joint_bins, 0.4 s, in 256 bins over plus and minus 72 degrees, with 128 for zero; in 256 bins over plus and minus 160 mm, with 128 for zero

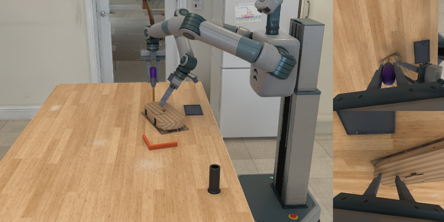R joints 110 15 -122 121 -118 72 -57, 599 -61 837, 52 -9 -85, 17 99 0, 50. L joints 115 -7 -119 66 -53 74 -29, 647 -115 941, 1 0 -100, -100 0 -1, 34. Torso joints 592. Base. Camera 646 1947 1562, -3 -93 -36, -100 4 -1

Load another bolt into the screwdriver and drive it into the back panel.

128 128 128 128 128 128 128 100 128 128 128 127 128 129 127 49 128 128 128 128
